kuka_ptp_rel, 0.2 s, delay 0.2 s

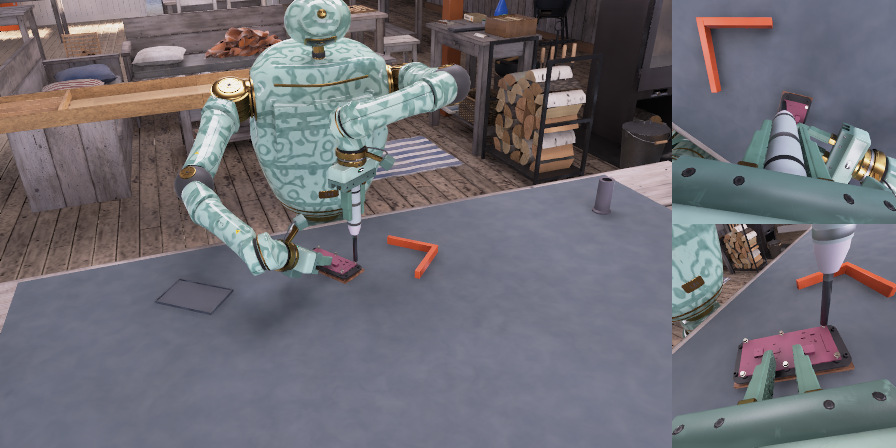R joints 79 27 -77 60 -85 109 -138, 513 -84 794, -54 69 -49, 78 62 2, 23. L joints 118 8 -101 82 -106 100 79, 530 -6 916, 0 0 -100, 62 -79 0, 31. Torso joints 205. Base. Camera 1671 -249 1503, -87 15 -47, 20 98 -5

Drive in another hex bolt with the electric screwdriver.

L: PTP_REL {A1 0.03, A2 0.64, A3 0.03, A4 1.15, A5 -0.09, A6 -0.16, A7 0.59}
L: GRIP(21.4)
